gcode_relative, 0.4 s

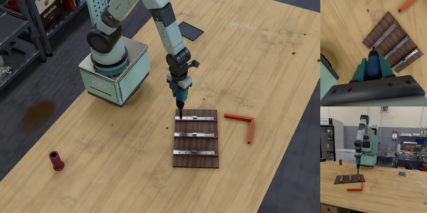R 345 -26 175, 0 1 -100, 99 -17 0, 36. Camera 917 -1001 1465, -37 53 -77, 86 51 -6

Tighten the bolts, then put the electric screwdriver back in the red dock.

G91 G1 X0.0 Y0.0 Z0.0 A0.0 B0.0 C0.0 S25.9
